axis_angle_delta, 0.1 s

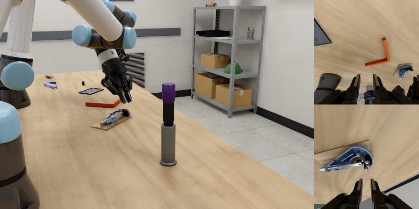R 478 52 848, 23 -49 -84, 91 41 1, 18. L 488 351 910, -49 -30 -82, 52 -85 1, 28. Camera 148 -1066 1163, 37 89 -29, 92 -38 0

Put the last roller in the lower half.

right position: 0.0 -3.4 3.2; rotation: 0.82 0.05 -0.57 4.0
left position: -0.7 4.2 -0.2; rotation: -0.11 -0.08 0.99 6.5
